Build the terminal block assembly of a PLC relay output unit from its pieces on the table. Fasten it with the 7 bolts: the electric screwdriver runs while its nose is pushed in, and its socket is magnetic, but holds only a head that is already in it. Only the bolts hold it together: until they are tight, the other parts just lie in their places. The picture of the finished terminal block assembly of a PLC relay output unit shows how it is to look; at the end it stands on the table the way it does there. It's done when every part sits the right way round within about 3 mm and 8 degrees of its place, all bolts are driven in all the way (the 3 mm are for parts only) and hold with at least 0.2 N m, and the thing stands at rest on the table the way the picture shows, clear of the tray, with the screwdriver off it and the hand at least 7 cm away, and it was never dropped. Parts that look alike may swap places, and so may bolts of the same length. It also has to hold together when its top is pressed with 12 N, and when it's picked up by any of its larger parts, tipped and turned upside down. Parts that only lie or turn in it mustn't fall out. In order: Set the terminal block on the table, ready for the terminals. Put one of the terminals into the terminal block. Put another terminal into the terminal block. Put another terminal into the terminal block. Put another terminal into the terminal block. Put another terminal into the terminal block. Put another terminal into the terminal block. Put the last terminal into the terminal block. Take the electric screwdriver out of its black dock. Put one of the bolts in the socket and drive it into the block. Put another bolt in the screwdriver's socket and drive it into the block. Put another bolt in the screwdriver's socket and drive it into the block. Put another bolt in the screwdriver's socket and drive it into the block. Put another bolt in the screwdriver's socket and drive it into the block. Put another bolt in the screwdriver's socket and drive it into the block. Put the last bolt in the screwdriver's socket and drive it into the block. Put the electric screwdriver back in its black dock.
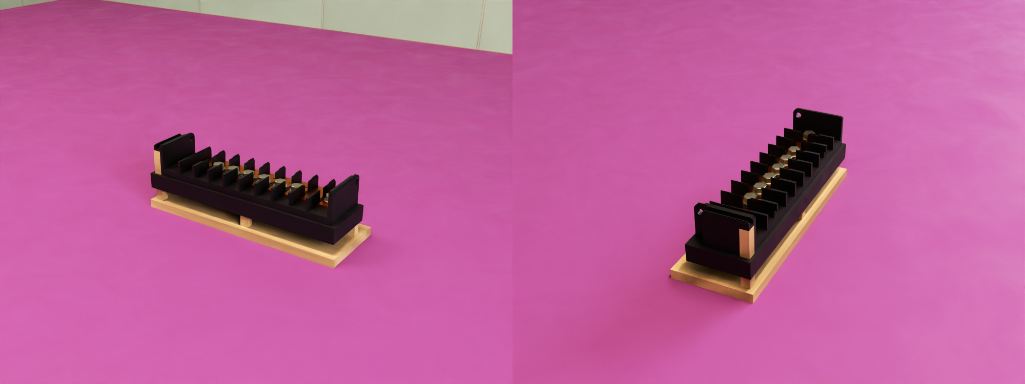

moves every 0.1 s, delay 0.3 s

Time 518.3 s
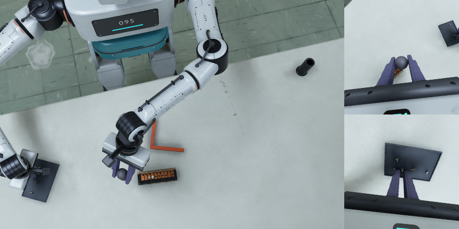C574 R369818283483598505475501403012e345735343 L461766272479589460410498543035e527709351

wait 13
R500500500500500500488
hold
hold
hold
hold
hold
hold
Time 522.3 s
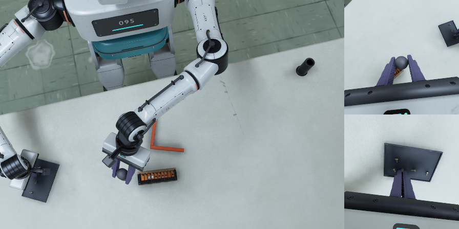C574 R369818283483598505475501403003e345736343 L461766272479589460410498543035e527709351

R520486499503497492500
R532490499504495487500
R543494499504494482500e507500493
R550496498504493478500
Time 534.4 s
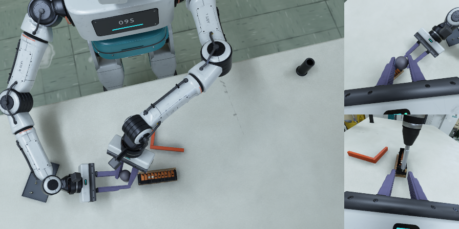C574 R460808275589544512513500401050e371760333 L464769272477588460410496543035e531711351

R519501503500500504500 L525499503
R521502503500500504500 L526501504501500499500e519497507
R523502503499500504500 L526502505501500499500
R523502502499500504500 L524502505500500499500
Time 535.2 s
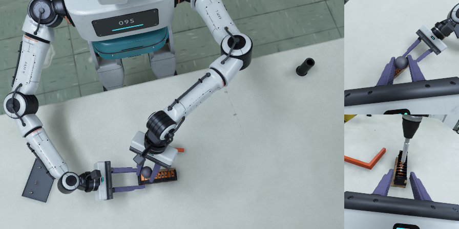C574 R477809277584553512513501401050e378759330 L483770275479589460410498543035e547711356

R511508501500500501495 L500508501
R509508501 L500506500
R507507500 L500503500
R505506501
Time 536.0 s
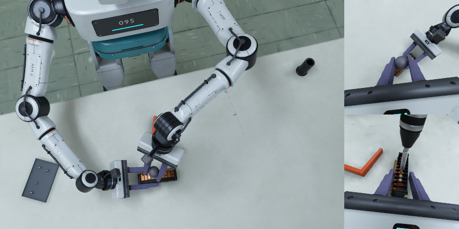C574 R486814279582556511513500401045e386761328 L485775275479589460410499543035e549713357

R500500500
hold
R500500500500500500506
hold
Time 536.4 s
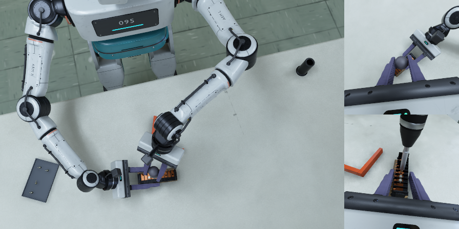C574 R486815278582556511513500401045e386761328 L485775275479589460410499543035e549713357

hold
R500500500500500500496
hold
hold
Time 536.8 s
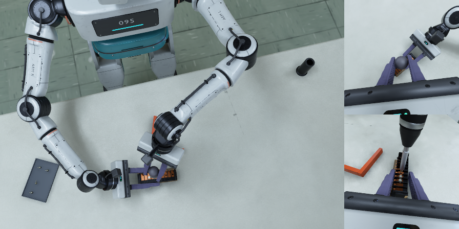C574 R486815278582556511513500401041e386761328 L485775275479589460410499543035e549713357

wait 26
R500500500500500500490
R500500500500500500490 L500500501
R500500500500500500490 L500502501
hold
L500500501
L500500501
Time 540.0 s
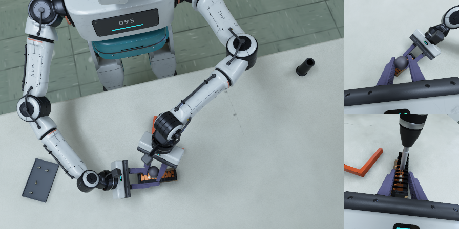C574 R486815278582556511513500401038e386761328 L485776275479589460410499543035e549714357

L500502500
hold
L500501500
L500501500
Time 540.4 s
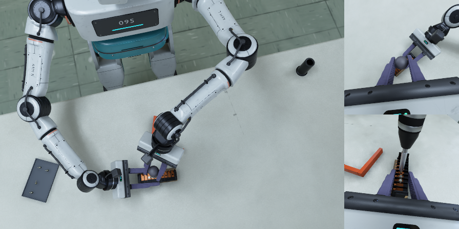C574 R486815278582556511513500401038e386761328 L485776276479589460410499543035e549714357

L500501501
hold
L500500500
L500500500
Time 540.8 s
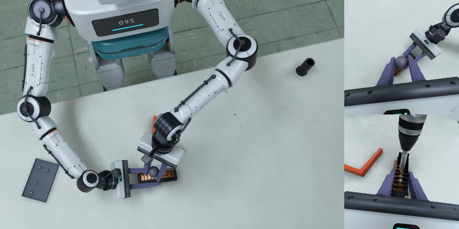C574 R486815278582556511513500401038e386761328 L485777276479589460410499543035e549714356

hold
L500501500
hold
L500502500
hold
L500503500
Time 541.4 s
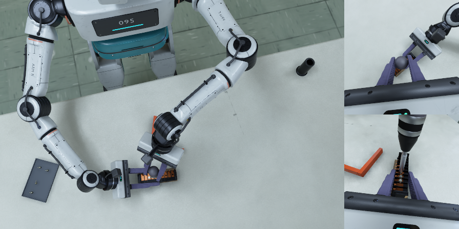C574 R486815278582556511513500401038e386761328 L485777276479589460410499543035e549715356

hold
L500504500
hold
L501504499
hold
L501504500
L500503502
L500504501e501497501
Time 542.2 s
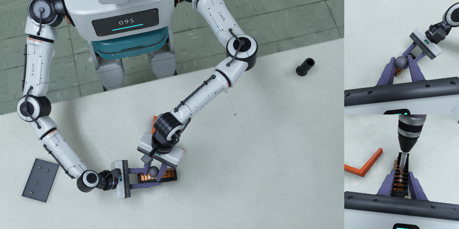C574 R486815278582556511513500401038e386761328 L485778276479589460410498543035e549715356

L499503499500500500500
L500500498
L501501499
hold
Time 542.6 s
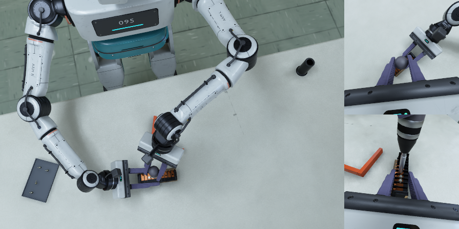C574 R486815278582556511513500401038e386761329 L485779276479589460410498543035e549714356

hold
L500501501
hold
hold
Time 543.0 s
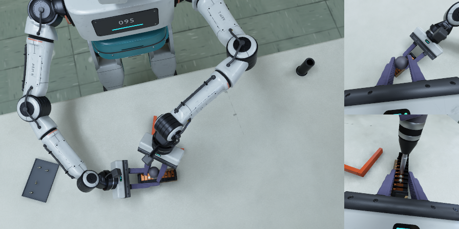C574 R486815278582556511513500401038e386761329 L485779275479589460410498543035e549714356

hold
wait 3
L500502500
L500503500
L500504500
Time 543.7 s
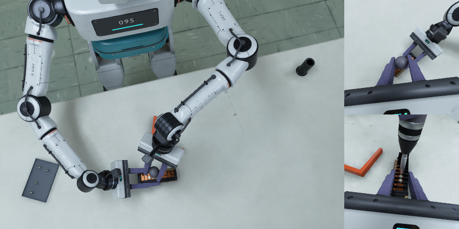C574 R486815278582556511513500401038e386761329 L485779275479589459410499543035e549714357

L500504500
L500505500
L500505500
L500505500
L500505500
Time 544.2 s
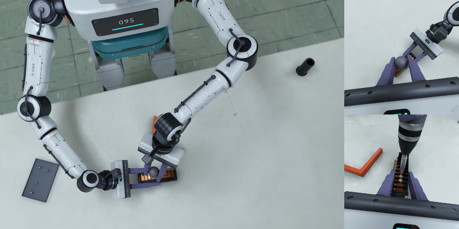C574 R486815278582556511513500401038e386761329 L485779275479589459410499543035e549715356

L500505500
L500506500
hold
hold
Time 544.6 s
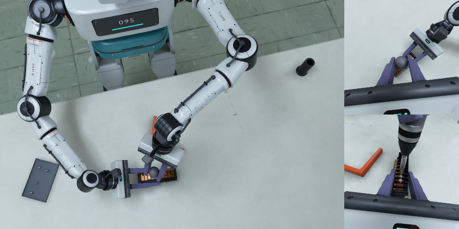C574 R486815278582556511513500401038e386761329 L485780275479589459410499543035e549715356

L500505501
hold
L500506500
hold
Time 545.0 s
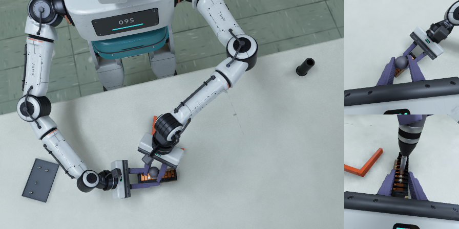C574 R486815278582556511513500401038e386761329 L485780276479589459410499543035e549715356

hold
hold
hold
hold
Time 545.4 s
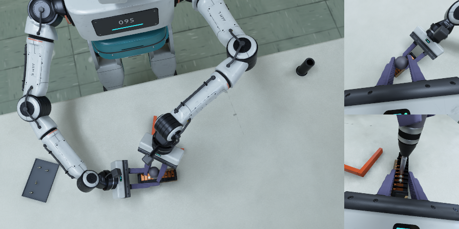C574 R486815278582556511513500401038e386761329 L485780275479589459410499543035e549715356

hold
hold
hold
hold
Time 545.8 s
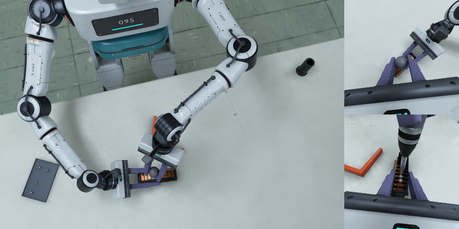C574 R486815278582556511513500401038e386761329 L485780275479589459410499543035e549715356

hold
hold
hold
hold
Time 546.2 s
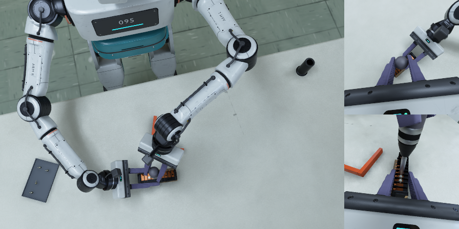C574 R486815278582556511513500401038e386761329 L485781275479589459410499543035e549715356

hold
hold
hold
hold
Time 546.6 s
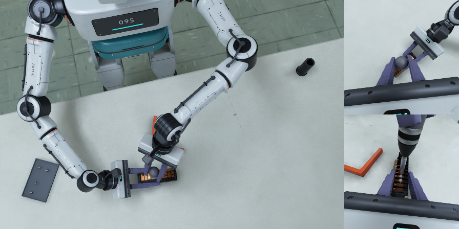C574 R486815278582556511513500401038e386761329 L485781275479589459410499543035e549715356

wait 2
L500503500
R500501500 L500502500
R500502501 L501501500
L501499500
R500503501 L501496500
L500493500
L500488500
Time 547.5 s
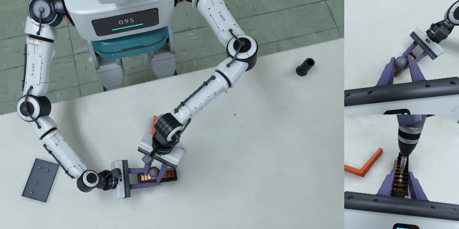C574 R486815278582556511513500401038e386761329 L485780275479589459410498543035e550715357

L500484500
R499502500 L499488500
L499490500
R499501500 L500493500
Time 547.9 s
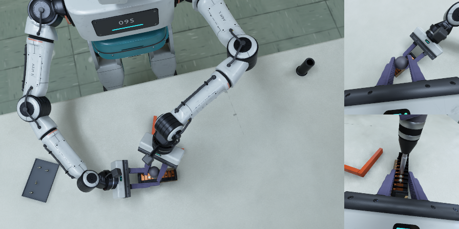C574 R486815279582556511513500401038e386761329 L486777276479589460410499543035e549714357

hold
hold
hold
hold
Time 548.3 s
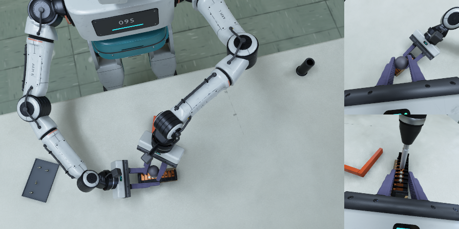C574 R486815279582556511513500401038e386761329 L485774276479589460410499543035e549712357

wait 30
R499501500500501500516
hold
hold
hold
hold
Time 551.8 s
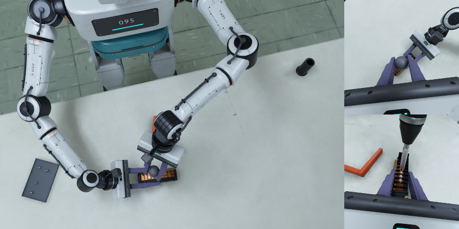C574 R486815278582556511513500401038e386761329 L485774276479589460410499543035e549713357

hold
R500498499
R497495499
R493491499
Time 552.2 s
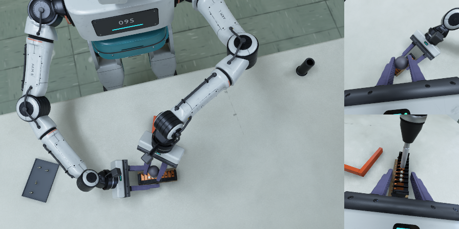C574 R486815279582556511513500401054e386761329 L485774276479589460410499543035e549713357

R489485498e489489498
R485480498500499500460 L499498500
R480476498500499501460 L498496500
R476475499500499503460 L495494499
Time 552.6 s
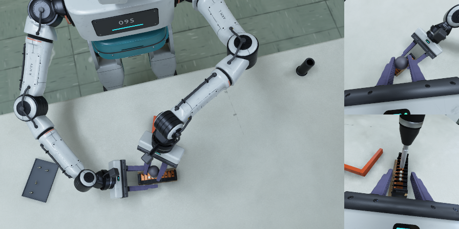C574 R482810278582556510512500401054e383758328 L485774276479589460410499543035e549712357

R469476502499498506500 L490491499
R462480504499498509500 L485491499
R456485505499497513476 L480491497
R453489506499497515500 L476492496
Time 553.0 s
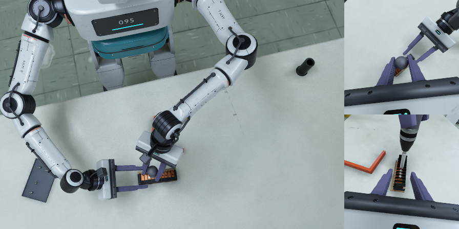C574 R472800278579560511514500401035e373751329 L483772275479589460410498543035e547712356

R450494506499497516500e480476505 L474492496e477494495
R448498505499498516500 L475493497
R448499505499498517500 L476493498
R448500505499499517500 L478495498
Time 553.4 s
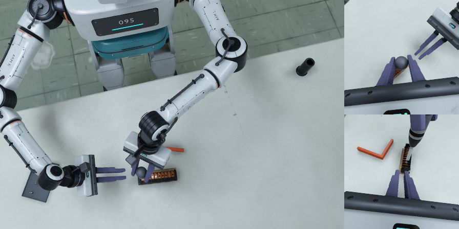C574 R451795280564576512517501401011e363741331 L473768274479589460410499543035e538710353

R448501506499500517500 L483496498
R447502506499500518500e486484509 L488498499
R448503505498500519500 L494498499
R449504503498501518500 L498499499
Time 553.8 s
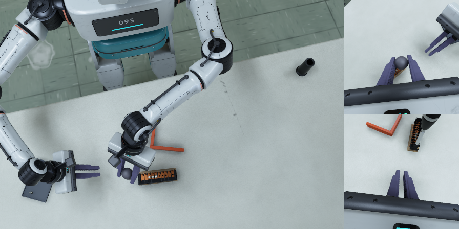C574 R425795282540591510517504402011e355734335 L463766272480589460410499543035e529709351

R448505503498502518500
R448506504498502518500 L499499500
R448508505498503519500
R448511504497503518500
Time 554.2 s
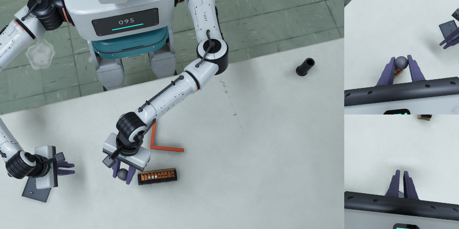C574 R402797284514599506514504401011e349729339 L462766272479589460410499543035e527709351

R449514504497503517500e490498510
R453517504497504516500
R462518504497503514500
R473519504498502510500
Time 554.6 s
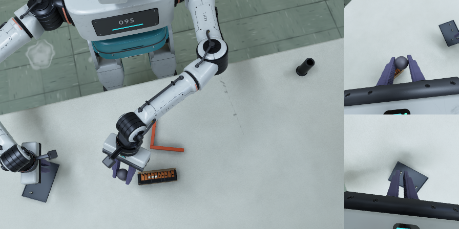C574 R379803286487599502508503400011e344729344 L461766272479589460410499543035e527709351

R484516503498501506500
R493511502499500503500
R498505501
R500502500
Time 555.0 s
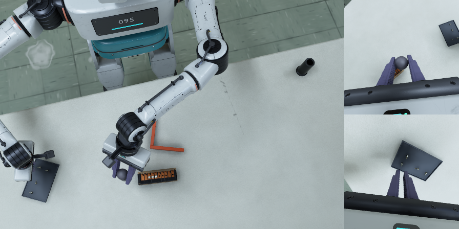C574 R369810287475597499505500400011e342730346 L462766272479589460410499543035e527709351

hold
hold
R501500500
hold
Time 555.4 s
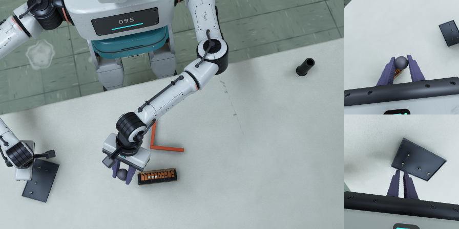C574 R369811287474597499505500400011e342731346 L462766272479589460410499543035e527709351

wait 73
R500501501
R500502501
R501504500
R502506500
R503508500
R502508500
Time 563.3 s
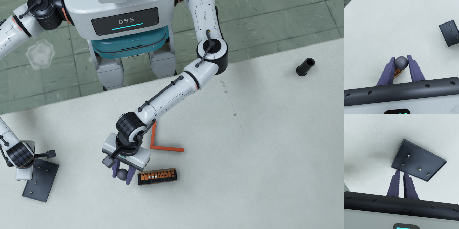C574 R369812287474597499505500400011e342731346 L462766272479589460410499543035e527709351

R501507501
R500506501
R500505500
R500505500
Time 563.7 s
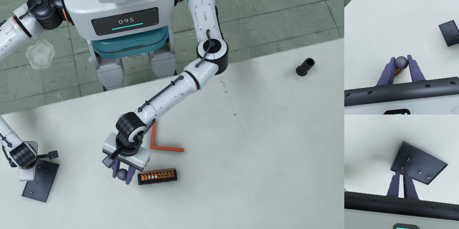C574 R370816287474597499505501400011e343732345 L462766272479589460410499543035e527709351

R500505500
R500503501
R500502501
hold
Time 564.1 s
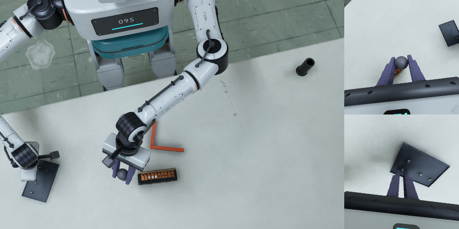C574 R370818287474597499505500400011e343733345 L462766272479589460410499543035e527709351

hold
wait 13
R499500500500501500489
hold
R500500500500500500500
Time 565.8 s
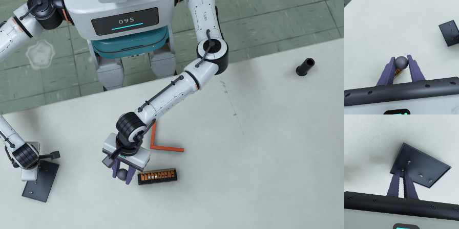C574 R370818287474597499505500400011e343733345 L462766272479589460410499543035e527709351

hold
hold
hold
hold
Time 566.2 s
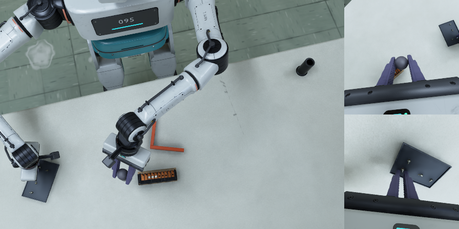C574 R370818288474597499504501400003e343733345 L462766272479589460410499543035e527709351

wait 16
R500497500
R501493500
R506489499501500498500
R511486499502499495500
R523488498504498490500
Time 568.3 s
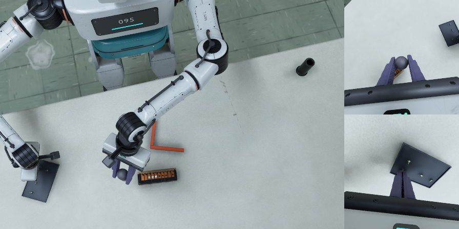C574 R370817288474597499504500400003e343733345 L462766272479589460410499543035e527709351

R535491498506498486500
R545495497507498482500
R551497497507497479500e512503489
R553498496506497477500
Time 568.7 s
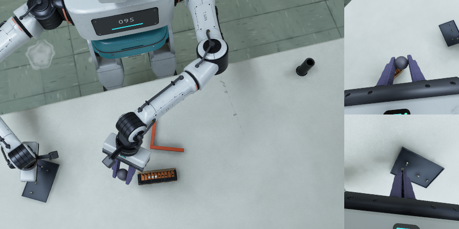C574 R380812287488599505507506400003e345732343 L462766272479589460410499543035e527709351

R553497494505498477500
R553497492503499477500
R553497491502500476500
R552496492502500476500e512514493
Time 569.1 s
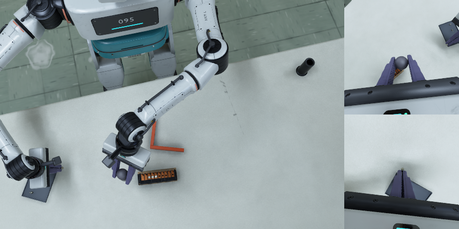C574 R400811285516598514513512402003e351735338 L462766272479589460410499543035e527709351

R552496492501501477500
R552496491500502477500
R551495490499503476500
R549495489498503478500
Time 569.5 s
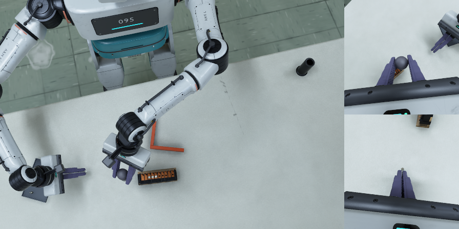C574 R426809281553583518518510402003e357742335 L462766272479589460410499543035e527709351

R547496490498504480500
R541498492499504484500e516517498
R533500495499503489500
R524501498499502493500
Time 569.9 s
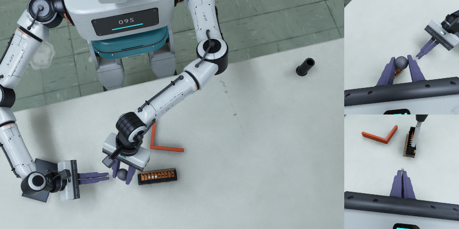C574 R448807277578561514516503401003e364752333 L462766272479589460410499543035e527709351

R516502500
R509501500
hold
hold
